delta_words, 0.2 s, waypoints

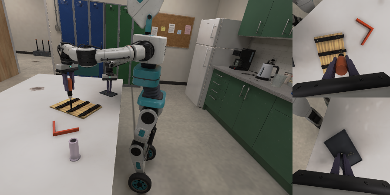R -303 563 1364, -1 100 0, -93 -1 -37, 10. L -469 395 941, -1 100 0, -39 0 -92, 35. Base. Camera 578, 4 40 92, 99 -11 0

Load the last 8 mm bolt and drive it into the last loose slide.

R down 1 tipaway 0 L left 1 down 1 near 2 tipaway 0 close 10 B500500500
